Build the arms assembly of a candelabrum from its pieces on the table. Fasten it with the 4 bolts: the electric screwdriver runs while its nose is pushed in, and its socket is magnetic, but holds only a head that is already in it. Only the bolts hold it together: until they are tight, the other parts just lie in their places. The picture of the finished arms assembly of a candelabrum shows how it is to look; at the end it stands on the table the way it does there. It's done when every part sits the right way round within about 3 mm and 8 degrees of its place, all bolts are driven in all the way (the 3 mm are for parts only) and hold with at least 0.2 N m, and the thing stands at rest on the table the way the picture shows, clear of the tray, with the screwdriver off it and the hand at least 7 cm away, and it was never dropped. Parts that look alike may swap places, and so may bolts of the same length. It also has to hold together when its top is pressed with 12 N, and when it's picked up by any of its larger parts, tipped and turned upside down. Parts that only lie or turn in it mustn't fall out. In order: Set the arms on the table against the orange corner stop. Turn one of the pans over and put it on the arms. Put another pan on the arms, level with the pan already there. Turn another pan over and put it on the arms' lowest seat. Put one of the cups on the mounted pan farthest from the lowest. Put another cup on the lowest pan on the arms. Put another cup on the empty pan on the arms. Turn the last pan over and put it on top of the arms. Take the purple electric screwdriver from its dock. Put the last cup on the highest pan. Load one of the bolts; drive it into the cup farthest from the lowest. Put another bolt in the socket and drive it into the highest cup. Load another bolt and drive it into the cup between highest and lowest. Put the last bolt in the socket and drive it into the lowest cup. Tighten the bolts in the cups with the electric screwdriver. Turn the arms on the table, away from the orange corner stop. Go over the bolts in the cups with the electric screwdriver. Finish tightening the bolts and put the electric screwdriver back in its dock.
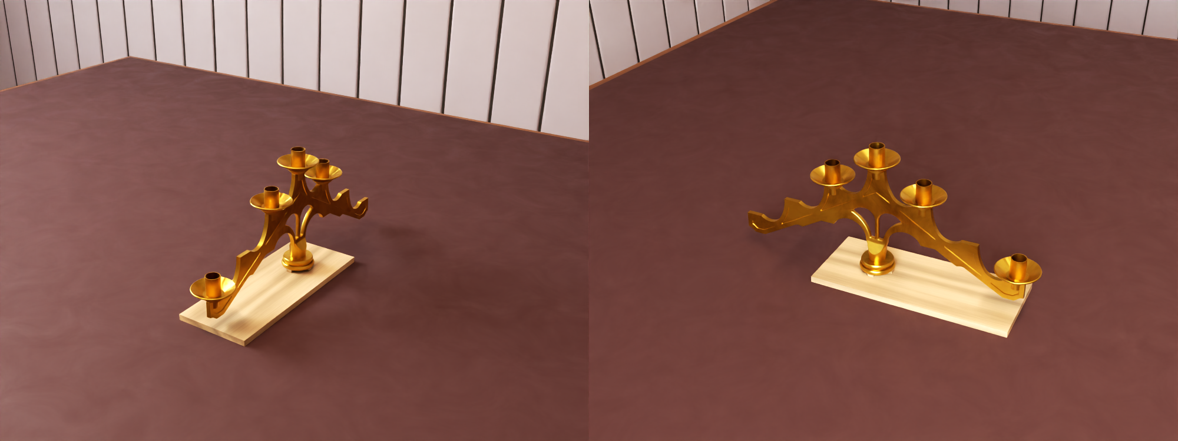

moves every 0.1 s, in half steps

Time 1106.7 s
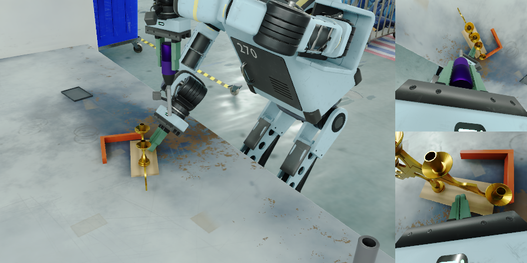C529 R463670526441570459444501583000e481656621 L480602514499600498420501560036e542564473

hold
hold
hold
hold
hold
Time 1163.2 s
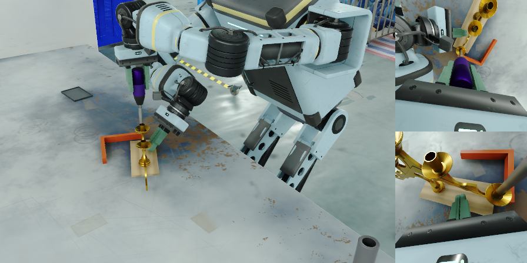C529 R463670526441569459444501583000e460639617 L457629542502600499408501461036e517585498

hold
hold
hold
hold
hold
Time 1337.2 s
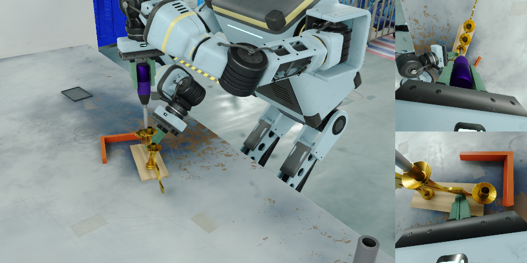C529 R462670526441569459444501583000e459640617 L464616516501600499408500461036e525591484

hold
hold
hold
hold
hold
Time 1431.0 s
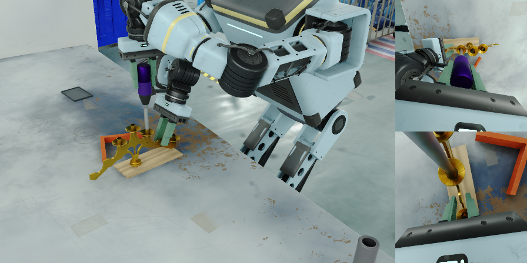C529 R473663523468591473436500577022e461635606 L464616517501600498408500461036e525592484

R502500499500500500478
hold
R500500500
hold
hold
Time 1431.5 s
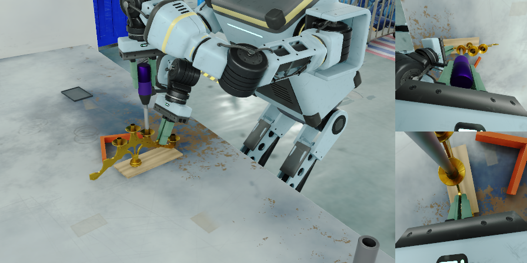C529 R473663523468591473436500577004e461635606 L464616517501600498408500461036e525592484

hold
hold
hold
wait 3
Re568576494
hold
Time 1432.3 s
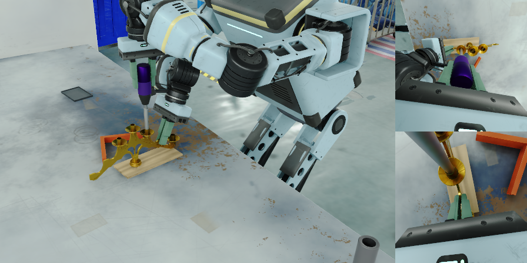C529 R473663522468591473436501577004e467641606 L464616516501600498408500461036e525591484

L503492501e501490497
L501482502
L502464499e500466500
Re501496502 L505450496e504454499
L513448489e512454492
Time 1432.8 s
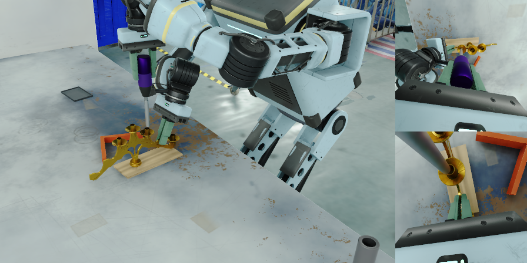C529 R473663522468591473436501577004e470645605 L465608516501600499408501461036e526585484

L521448480e522452482
L524460477e525458479
Re499502498 L520464485e522460484
L513480494
hold
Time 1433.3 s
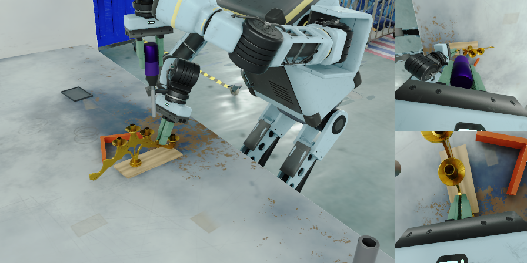C529 R473663522468591473436501577004e470644606 L470600512501600499408501461036e531576480

hold
hold
hold
hold
hold
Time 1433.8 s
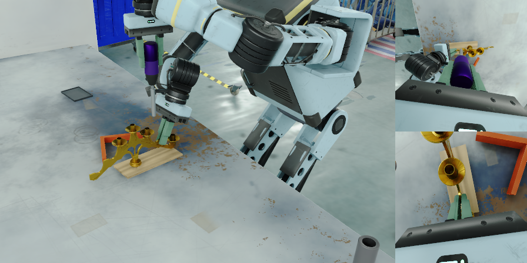C529 R473663522468591473436501577004e470644606 L470600512501600499408501461036e531575480

L500498500
hold
hold
hold
hold
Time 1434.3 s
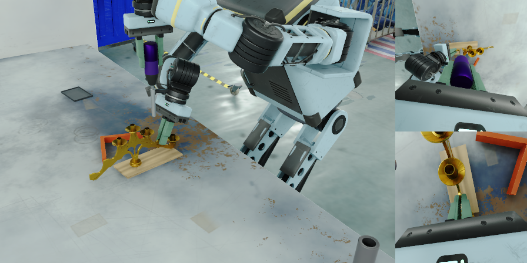C529 R473663522468591473436501577004e470644606 L469600512501600499408501461036e531575480

hold
hold
hold
R501500502500496500500
R499500504500490500500
R497500509500478500500
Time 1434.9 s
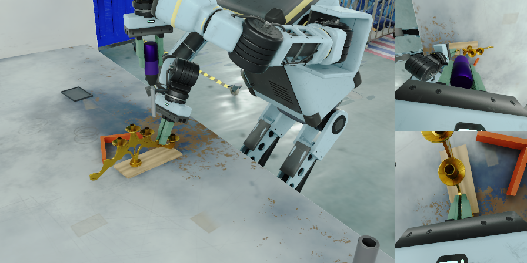C529 R472663523468591472434501575004e469644607 L469600512501600499408501461036e531575480

R495498510502468499500
R494498513502464499500
R496500512500460500500
R495498510500458500500
R491498511501458502500
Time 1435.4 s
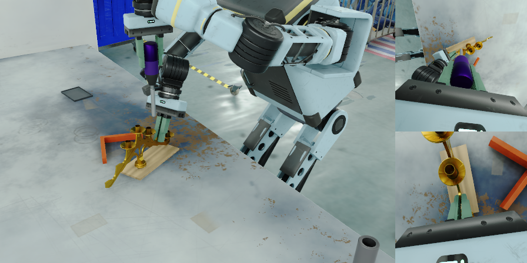C529 R471663526480591463413501549004e463643616 L470600512501600499408501461036e531575480

R491498511500458500500
R491498509500458500500
R492498507501460502500
R491500505501460502500
R489500506500460500500
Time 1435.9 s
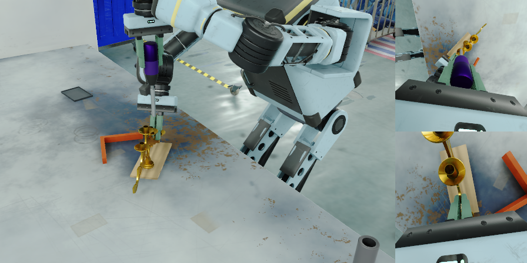C529 R469663528494591458401500516004e458640623 L469600512501600499408501461036e531575480

R487500506500460500500
R489498504500458500500
R488498502501458502500
R489498499501460502500
R491498499500460500500
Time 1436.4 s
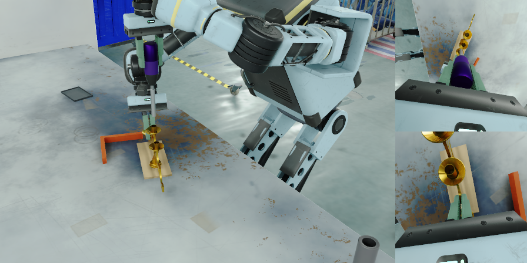C529 R465663529511591459404500474004e455636625 L469600512501600499408501461036e531575480

R493498498500458500500
R491498497501458502500
R492498494500458500500
R494498494500458500500
R494498496499458503500
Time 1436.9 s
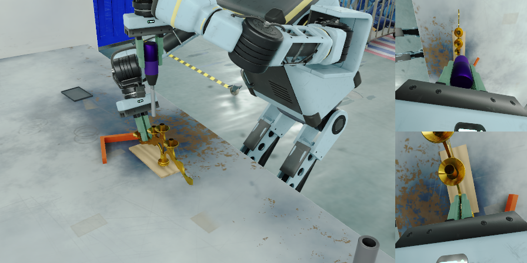C529 R463663528527591467421501438004e453631621 L469600512501600499408501461036e531575480

R494498496498460501500
R494498496500464500500
R494498494498470501500
R498500494498480501500
R499500496500488500500
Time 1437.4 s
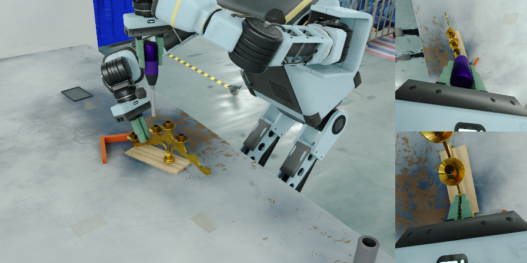C529 R462663527535590476442501418004e453628615 L469600512501600499408501461036e531575480

hold
hold
hold
hold
hold
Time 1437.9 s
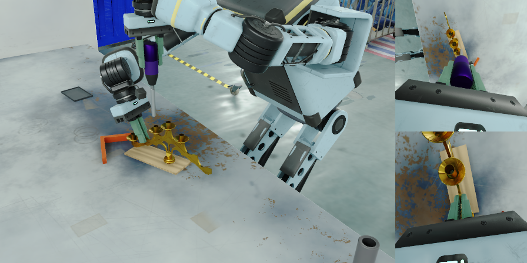C529 R462663526536590477444501417004e453627614 L469600512501600499408501461036e531575480

hold
hold
hold
hold
hold
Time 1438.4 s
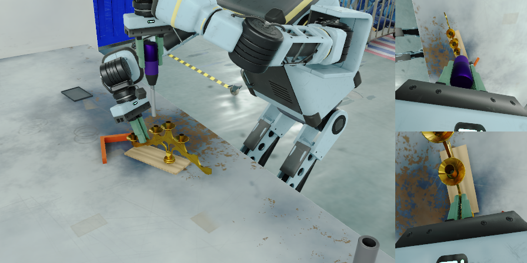C529 R462663526536590477444501417004e453627614 L469600512501600499408501461036e531575480

hold
hold
hold
hold
hold
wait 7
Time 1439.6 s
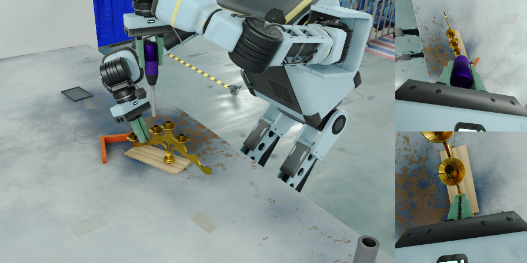C529 R462663526536590477444501417004e453627614 L469600512501600499408501461036e531575480

hold
hold
hold
hold
hold
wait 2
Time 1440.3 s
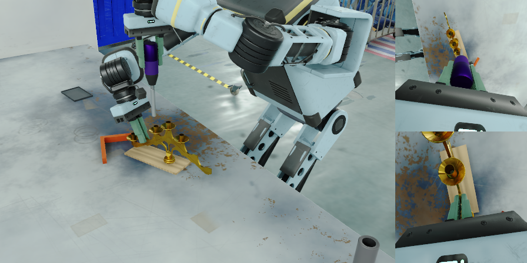C529 R462663526536590477444501417004e453627614 L469600512501600499408501461036e531575480

hold
hold
hold
hold
hold
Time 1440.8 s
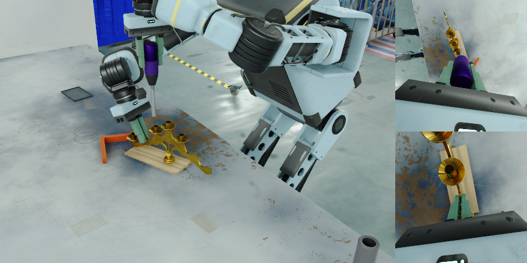C529 R462663526536590477444501417004e453627614 L469600512501600499408501461036e531575480

hold
hold
hold
hold
hold
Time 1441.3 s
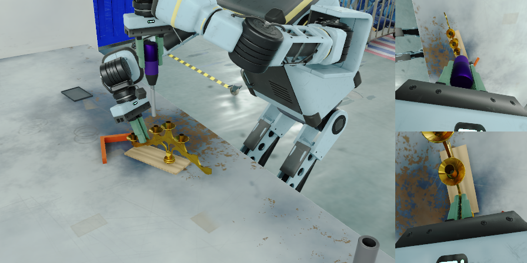C529 R462663526536590477444501417004e453627614 L469600512501600499408501461036e531575480

hold
hold
hold
hold
hold
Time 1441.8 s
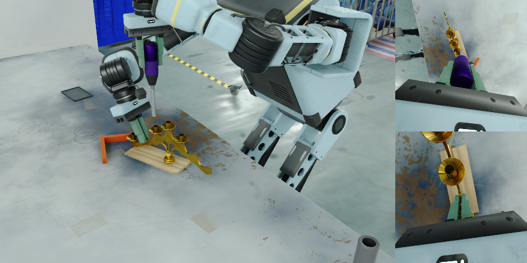C529 R462663526536590477444501417004e453627614 L469600512501600499408501461036e531575480

hold
hold
hold
hold
hold
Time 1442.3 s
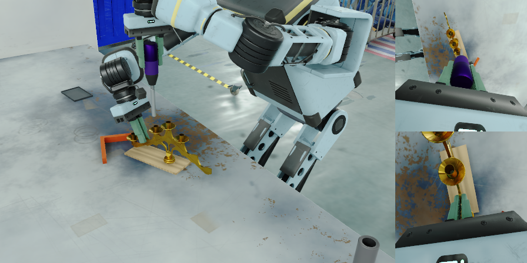C529 R462663526536590477444501417004e453627614 L469600512501600499408501461036e531575480

hold
hold
hold
hold
hold
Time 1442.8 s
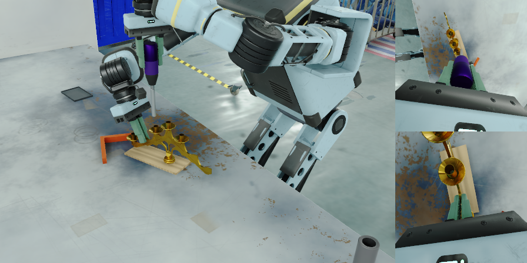C529 R462663526536590477444501417004e453627614 L469600512501600499408501461036e531575480

hold
hold
hold
hold
hold
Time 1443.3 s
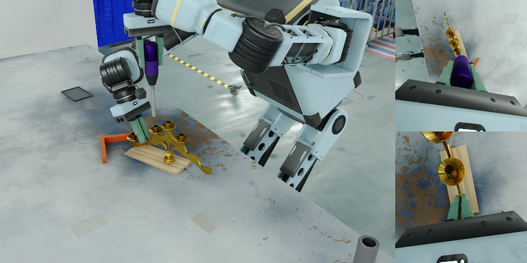C529 R462663526536590477444501417004e453627614 L469600512501600499408501461036e531575480

hold
hold
hold
hold
hold
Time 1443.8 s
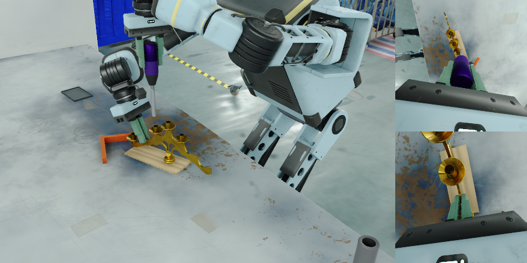C529 R462663526536590477444501417004e453627614 L469600512501600499408501461036e531575480

hold
hold
hold
hold
hold
hold
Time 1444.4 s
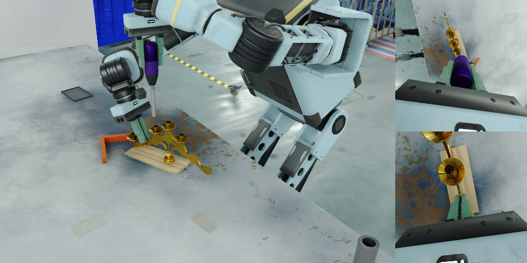C529 R462663526536590477444501417004e453627614 L469600512501600499408501461036e531575480

hold
hold
hold
hold
hold
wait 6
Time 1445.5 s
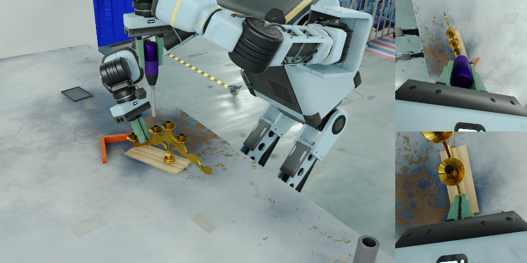C529 R462663526536590477444501417004e453627614 L469600512501600499408501461036e531575480

hold
hold
hold
hold
hold
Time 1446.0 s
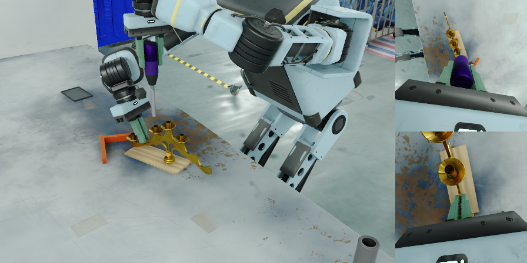C529 R462663526536590477444501417004e453627614 L469600512501600499408501461036e531575480

hold
hold
hold
R501500502498498501516
hold
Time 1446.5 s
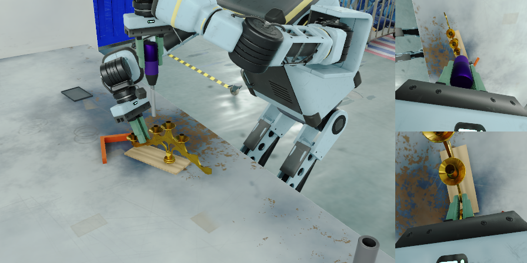C529 R462663526536590477445500417008e453628614 L469600512501600499408501461036e531575480

R500500500500498500500
hold
hold
hold
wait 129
Re493490504
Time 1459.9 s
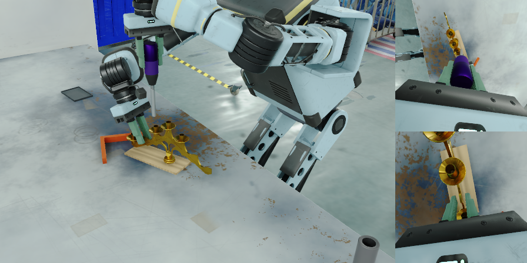C529 R462663526536590477445500416020e453627614 L469600512501600499408501461036e531575480

Re484472508
Re478462509
Re480458509 Le502494499
Re481456506
Re482454504
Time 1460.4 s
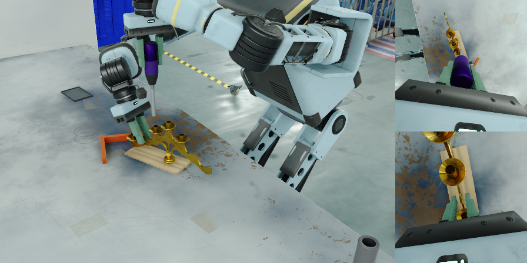C529 R462663526536590477445500416020e448618615 L469600512501600499408501461036e531575480

R501500502e484456503
Re488456502
hold
hold
hold
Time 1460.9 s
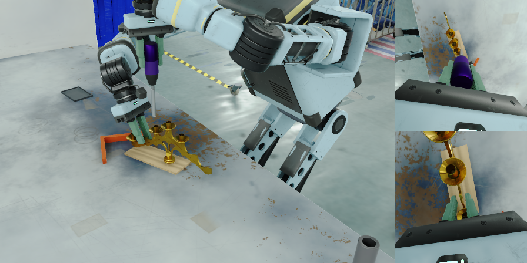C529 R462663526536590477445500416020e446610616 L469600512501600499408501461036e531575479

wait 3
R500498500
R496492501
R493484504e495484504
R490470508
R487458511498502501500
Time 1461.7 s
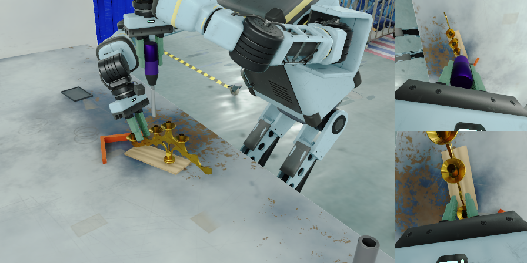C529 R461660527536590477445500416020e445607617 L469600512501600499408501461036e531575479

R489456512494510500500
R497460511489518499500
R507466508482530497500
R515472506475540496480
R518478504470546491500
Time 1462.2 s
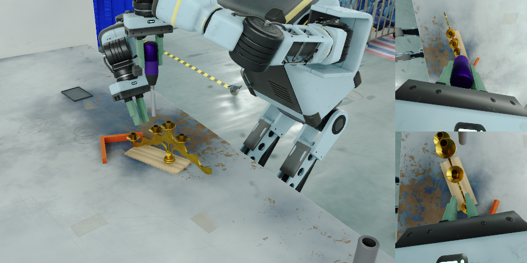C529 R461649530530586457428491431013e442606630 L469600512501600499408501461036e531575479

R520480504469546489500e497514575
R523480505468546487500
R524480503466546486500
R523484499466546486500
R521486493468546487500
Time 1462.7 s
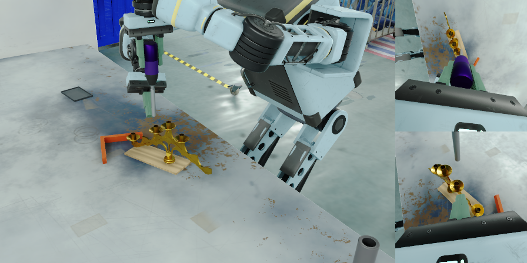C529 R467644530512564424405486473000e442613647 L470600512501600499408501461036e531575479

R519488487468546487500
R518490485469548489500
R515490487469546489500
R513490487469542489500
R508494491477530493500
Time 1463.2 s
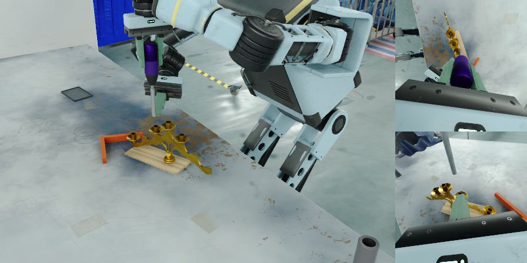C529 R471641527483541410402497517000e453637646 L470600512501600499408501461036e531575479

R504496494484518497500
R501500497491510499500
R501500497
L500498500
hold
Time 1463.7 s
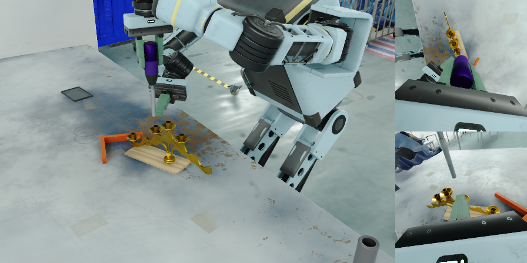C529 R472640526476534409403500526000e458643645 L469600512501600499408501461036e531575479

hold
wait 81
Le504488499
Re498500501 Le512468498
Le518454498
Le519454500
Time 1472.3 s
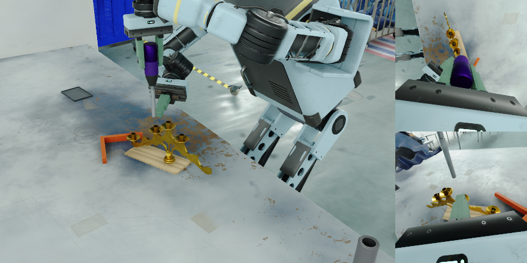C529 R472641526476534409403500526000e458644645 L469600512502600499408501461036e533569479

Le518450503
Le517450507
Le518452509
Le516454511
Le516452516
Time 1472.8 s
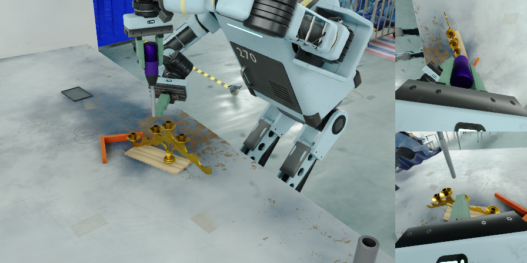C529 R472640526476534409403500526000e458643645 L469600512501600499408501460036e538556481

Le515454518
hold
hold
hold
hold
